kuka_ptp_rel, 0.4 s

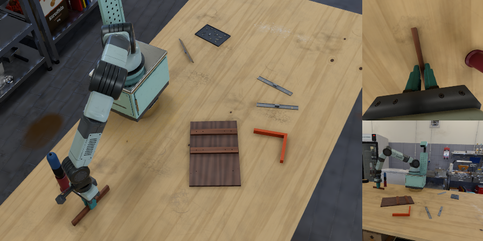R joints 53 64 -28 99 53 32 161, 137 -500 26, 0 0 -100, -99 11 0, 15. Camera 917 -1001 1465, -37 53 -77, 86 51 -6

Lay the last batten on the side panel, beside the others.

GRIP(8.8)
